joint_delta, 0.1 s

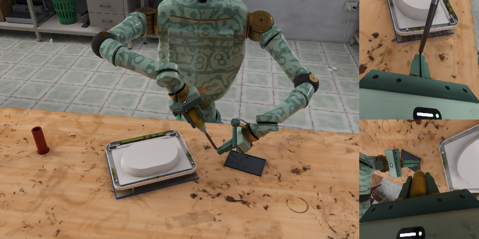R joints 104 22 -98 91 125 -65 66, 515 26 209, 0 50 -86, 26 -84 -48, 33. L joints 59 42 -63 89 120 -69 137, 512 115 78, 0 -73 -69, -100 0 -1, 2. Torso joints 284. Base. Camera 1470 75 937, -79 -10 -60, -12 99 0

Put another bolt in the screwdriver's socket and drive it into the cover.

R499499500501498502501467 L500500500500500500500498 B500500500
